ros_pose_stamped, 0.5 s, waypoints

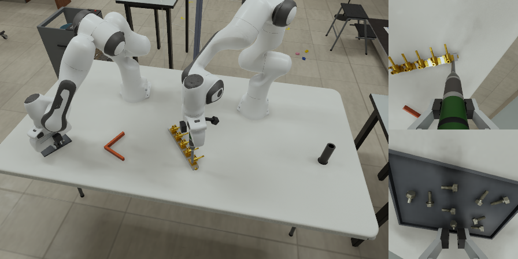R 531 -596 22, 6 9 -99, -94 35 -2, 12. L 518 89 223, 0 0 -100, 90 43 0, 31. Camera 1295 226 1075, -69 -12 -72, -19 98 2
right_pose: {position: {x: 0.5314, y: -0.5962, z: 0.0216}, orientation: {x: -0.570, y: 0.820, z: 0.021, w: 0.051}}
right_gripper: {position: 0.0116}
left_pose: {position: {x: 0.5183, y: 0.0888, z: 0.2227}, orientation: {x: -0.533, y: -0.846, z: -0.002, w: 0.001}}
left_gripper: {position: 0.0314}

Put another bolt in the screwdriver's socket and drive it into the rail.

right_pose: {position: {x: 0.5311, y: -0.5951, z: 0.0172}, orientation: {x: -0.573, y: 0.818, z: 0.022, w: 0.047}}
left_pose: {position: {x: 0.5182, y: 0.0892, z: 0.2161}, orientation: {x: -0.534, y: -0.845, z: -0.004, w: -0.001}}
left_gripper: {position: 0.0003}
